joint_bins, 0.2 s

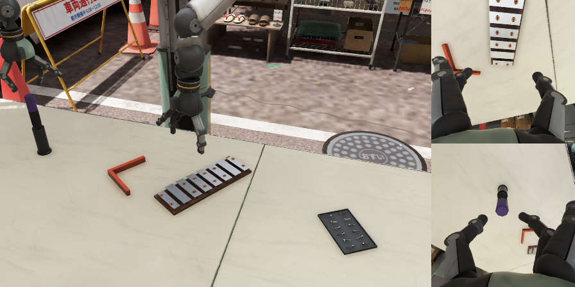R joints 97 41 -113 91 -71 5 -7, 562 -266 257, 0 0 -100, -83 55 0, 56, tips 0 -38 145, 23 102 129, 0 36 146, -23 103 129. L joints 94 37 -122 78 -56 7 11, 617 288 198, 8 -4 -100, 53 84 1, 110, tips 0 65 145, 23 -96 135, 0 -63 147, -23 -103 129. Torso joints 879. Base. Camera 1494 639 808, -80 -24 -56, -29 96 1

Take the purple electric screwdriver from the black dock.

123 128 131 125 128 125 149 83 128 132 127 128 123 132 128 122 127 128 123 132 128 128 128 128 128 128 128 224 128 128 128 128 128 128 128 128 128 128 128 128 128 128 128 128
